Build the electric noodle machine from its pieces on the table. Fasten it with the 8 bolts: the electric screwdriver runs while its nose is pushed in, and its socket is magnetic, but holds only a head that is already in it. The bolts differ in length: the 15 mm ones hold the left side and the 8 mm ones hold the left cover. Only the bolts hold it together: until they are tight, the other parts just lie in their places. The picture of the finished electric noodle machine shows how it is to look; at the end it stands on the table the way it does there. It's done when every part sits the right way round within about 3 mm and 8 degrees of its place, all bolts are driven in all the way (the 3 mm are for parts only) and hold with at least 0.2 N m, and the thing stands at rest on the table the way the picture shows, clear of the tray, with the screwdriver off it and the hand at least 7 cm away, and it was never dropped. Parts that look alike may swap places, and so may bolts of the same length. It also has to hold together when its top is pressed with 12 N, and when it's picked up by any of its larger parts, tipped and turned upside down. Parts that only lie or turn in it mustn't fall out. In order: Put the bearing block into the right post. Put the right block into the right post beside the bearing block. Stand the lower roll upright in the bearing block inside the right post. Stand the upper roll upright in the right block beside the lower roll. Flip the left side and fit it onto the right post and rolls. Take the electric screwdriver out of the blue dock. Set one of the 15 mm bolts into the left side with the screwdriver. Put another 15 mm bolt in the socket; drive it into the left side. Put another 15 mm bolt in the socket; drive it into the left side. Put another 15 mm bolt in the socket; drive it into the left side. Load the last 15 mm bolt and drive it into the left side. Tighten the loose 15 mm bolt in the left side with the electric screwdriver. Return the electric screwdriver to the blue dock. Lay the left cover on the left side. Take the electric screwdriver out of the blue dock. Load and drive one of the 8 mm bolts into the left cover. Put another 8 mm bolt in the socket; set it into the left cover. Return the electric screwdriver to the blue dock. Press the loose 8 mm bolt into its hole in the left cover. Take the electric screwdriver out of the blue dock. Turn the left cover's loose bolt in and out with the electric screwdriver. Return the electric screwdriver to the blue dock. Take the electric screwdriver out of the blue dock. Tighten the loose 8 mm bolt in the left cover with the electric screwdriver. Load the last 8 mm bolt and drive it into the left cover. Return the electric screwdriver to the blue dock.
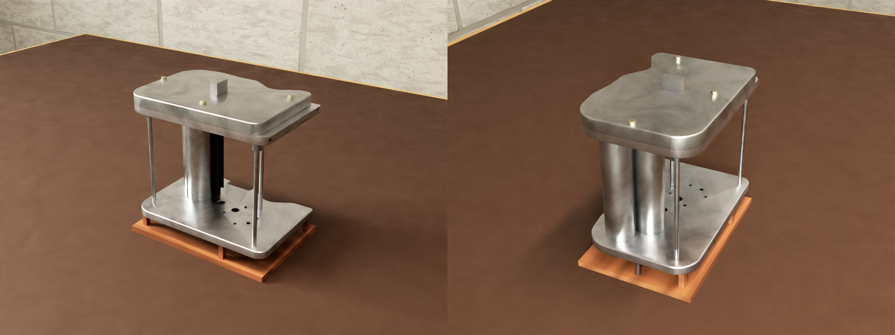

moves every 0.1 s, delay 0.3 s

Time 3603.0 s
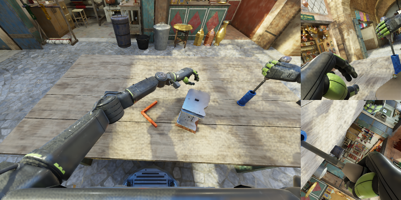C550 R651584371525526593403507524000t515542623i521549624m505542622r488547622l473554609e622577261 L563604372575566504444567450013t515467625i524440626m506439625r490459566l479461559e459582307 E500550

R499502498
R499501498
hold
hold
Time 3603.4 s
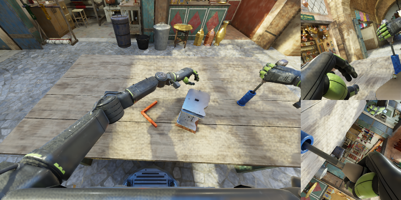C550 R651588371525526593403507524000t515542623i521549624m505542622r488547622l473554609e622579260 L563604372575566504444567450013t515467625i524440626m506439625r490459566l479461559e459582307 E500550

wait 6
R498498498
R498501498
R498505499
R498511499
R498516499
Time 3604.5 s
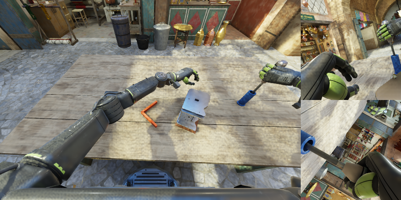C550 R652589371525526593403507524000t515542623i521549624m505542622r488547622l473554609e622579260 L563604372575566504444567450013t515467625i524440626m506439625r490459566l479461559e459582307 E500550

R498520499e496506504
R499522499
R499521499
R498519499
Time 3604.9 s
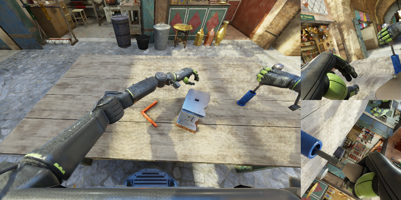C550 R651594371525526593403507524000t515542623i521549624m505542622r488547622l473554609e621581261 L563604372575566504444567450013t515467625i524440626m506439625r490459566l479461559e459582307 E500550

R499512498
R499507498
R499502498
R498499498
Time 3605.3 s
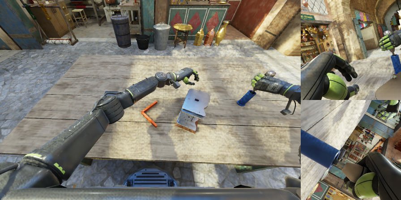C550 R652605371525526593403507524000t515542623i521549624m505542622r488547622l473554609e618585263 L564604372575566504444567450013t515467625i524440626m506439625r490459566l479461559e459582307 E500550

hold
hold
hold
hold
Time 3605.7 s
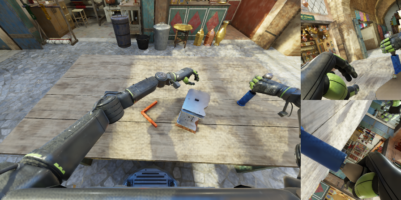C550 R652607371525526593403507524000t515542623i521549624m505542622r488547622l473554609e618585263 L564604372575566504444567450013t515467625i524440626m506439625r490459566l479461559e459582307 E500550

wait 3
R498499498
R498501498
R498503498
R498503498
R498503498
R499502498
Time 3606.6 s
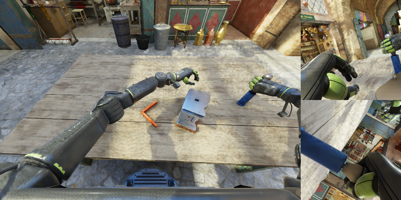C550 R652607371525526593403507524000t515542623i521549624m505542622r488547622l473554609e618586263 L564604372575566504444567450013t515467625i524440626m506439625r490459566l479461559e459582307 E500550

R499503498
R499503499
R499497499
hold
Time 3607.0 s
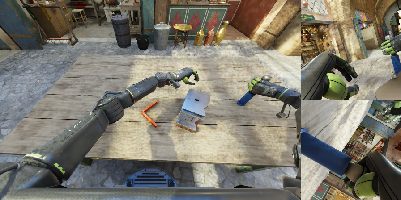C550 R652609371525526593403507524000t515542623i521549624m505542622r488547622l473554609e617586263 L564604372575566504444567450013t515467625i524440626m506439625r490459566l479461559e459582307 E500550

hold
hold
hold
hold
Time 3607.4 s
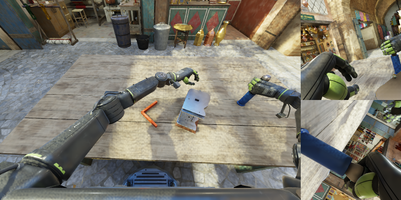C550 R652610371525527593403507524000t515542623i521549624m505542622r488547622l473554609e617586264 L564604372575566504444567450013t515467625i524440626m506439625r490459566l479461559e459582307 E500550

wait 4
R498497498500500500500t503518493i498483491m500498499
Rt501505499i499495498m500499500
Rt500499500i500501500m500501500r500501500l500501500
R499498499t500497500i500503500m500504500r500504500l500503500
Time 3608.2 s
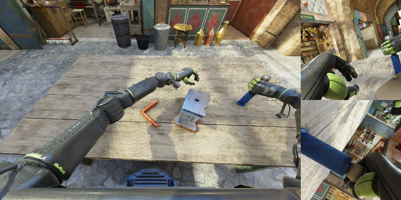C550 R652609371525526593403507524000t515542623i521549624m505542622r488547622l473554609e617587264 L564604372575566504444567450013t515467625i524440626m506439625r490459566l479461559e459582307 E500550

Rt499495500i500505500m500507500r500507500l500504500
Rt498480500i501518500m501522503r499521501l499516501
R498499498t498467500i500531500m500536504r499531501l499522502
Rt499468500i500527501m500538503r500533500l498527501
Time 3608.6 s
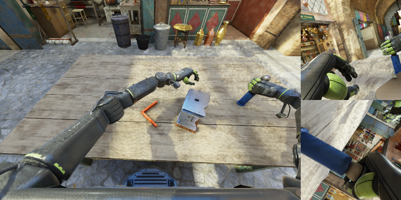C550 R652609371525526593403507524000t517540623i521553625m505543621r488549622l473556609e617587263 L564604372575566504444567450013t515467625i524440626m506439625r490459566l479461559e459582307 E500550

Rt500481500i499520500m499525501l500521498
Rm499512500r501511499l501512498
Rm499504500l502505498
Ri500502500
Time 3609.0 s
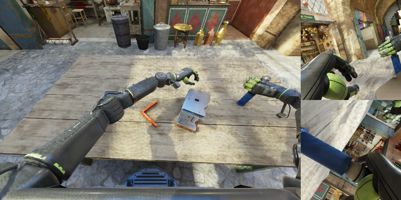C550 R652609371525526593403507524059t515508624i521582625m505582625r487583623l471583611e617586264 L564604372575566504444567450013t515467625i524440626m506439625r490459566l479461559e459582307 E500550

hold
hold
hold
Rl500499500
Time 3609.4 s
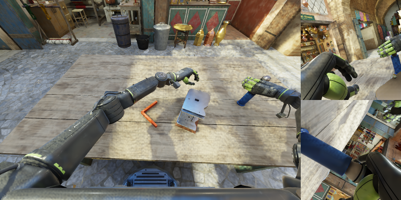C550 R652609371525526593403507524070t515504624i521589625m504589625r488589622l473591608e617586264 L564604372575566504444567450013t515467625i524440626m506439625r490459566l479461559e459582307 E500550

hold
Rl500501500
R498497499l500501500
R498493499
R499488499
R499481499
R499474499
R498467499
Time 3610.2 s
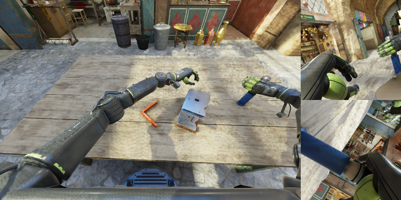C550 R652608371525526593403507524070t515504624i521589625m504589625r488589622l473591608e617586264 L564604372575566504444567450013t515467625i524440626m506439625r490459566l479461559e459582307 E500550

R498463498
R499462498
R500463499
R499468498
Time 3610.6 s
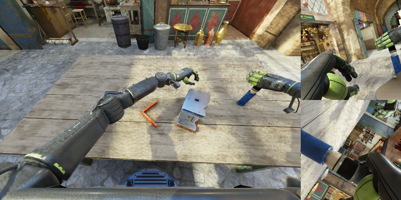C550 R652597371525527593403507524070t515504624i521589625m504589625r488589622l473591608e619583262 L564604372575566504444567450013t515467625i524440626m506439625r490459566l479461559e459582307 E500550

R498472498
R498479498e503490501
R499486499
hold
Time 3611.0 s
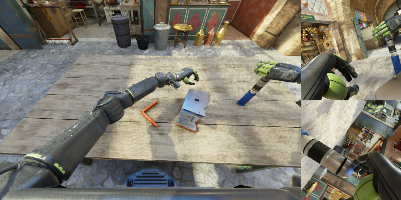C550 R652583371525527593403507524070t515504624i521589625m504589625r488589622l473592608e622578262 L564604372575566504444567450013t515467625i524440626m506439625r490459566l479461559e459582307 E500550

hold
hold
hold
hold
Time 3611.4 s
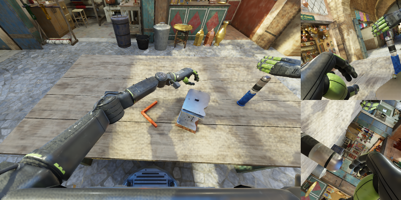C550 R652579371525527593403507524070t515504624i521589625m504589625r488589622l473591608e623575262 L564604372575566504444567450013t515467625i524440626m506439625r490459566l479461559e459582307 E500550

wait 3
Rt500503500i500497500m500497500r500497500l500497501
R498499498500500501500t500506500m500499500
R497501497499500501500t501513500i500494500m500497499
R496504496497500502500t500501500i500499500m500499500
R496505495496501503500t500497500
R496505495497501503500
